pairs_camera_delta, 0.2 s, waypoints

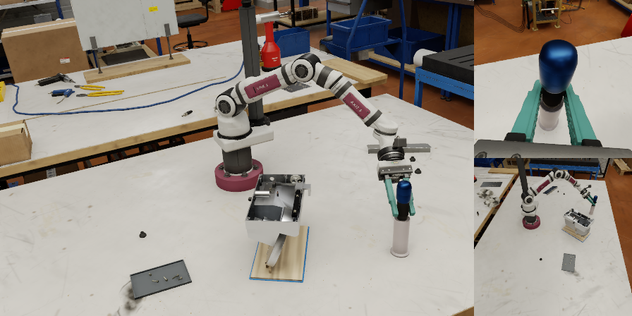R 414 132 1177, 2 86 -52, -99 7 7, 29. Camera 818, -10 -89 -45

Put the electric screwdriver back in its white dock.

position x=+0 y=+2 z=+2 rotation rx=+0.3 ry=+0.1 rz=-0.1 grip=-29
